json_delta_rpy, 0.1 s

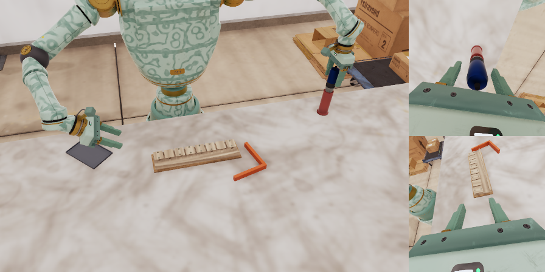R 473 -258 892, -1 81 -59, 100 1 0, 54. L 354 581 933, 0 -3 -100, -100 -1 0, 69. Base. Camera 1365 -165 1711, -71 16 -69, 22 98 0

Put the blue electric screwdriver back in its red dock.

{"left": {"position": {"x": -0.3, "y": -0.6, "z": 0.0}, "grip": 0.64}}
